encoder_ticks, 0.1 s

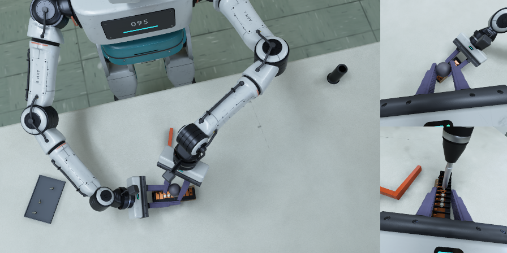R joints 64 24 -77 54 126 -53 100, 599 -8 28, 9 82 -56, 99 -11 0, 39. L joints 101 17 -97 77 91 -65 23, 604 -7 194, 34 -28 -90, -63 -78 1, 35. Torso joints 308. Base. Camera 727 7 1278, -27 7 -96, 22 97 1
2772,2319,1168,2660,3486,1441,3182,39,3197,2244,949,2928,3088,1310,2305,35,308,0,0,2048

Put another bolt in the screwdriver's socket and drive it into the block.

2772,2319,1168,2660,3487,1441,3182,37,3198,2244,950,2928,3089,1310,2306,26,308,0,0,2048
